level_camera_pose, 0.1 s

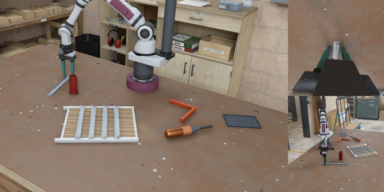R -364 677 1502, 1 100 0, 98 -1 -20, 36. Camera 690, 3 46 89, 100 -6 0
R409669625501600500598499480036

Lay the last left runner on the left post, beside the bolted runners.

hold
